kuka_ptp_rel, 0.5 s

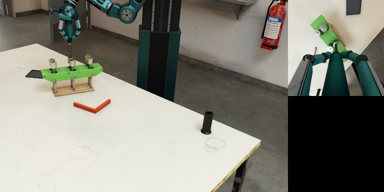R joints 94 25 96 31 -94 137, 103 -464 1052, 0 0 -100, -76 65 -1, 26, tips 0 -22 152, 19 11 152, -17 10 152. Torso joints 835. Base. Camera 1713 -118 1572, -89 2 -46, 0 100 5

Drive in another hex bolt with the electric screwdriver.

PTP_REL {A1 3.25, A2 -5.47, A3 18.47, A4 -2.40, A5 -8.61, A6 10.48}
GRIP(10.5)
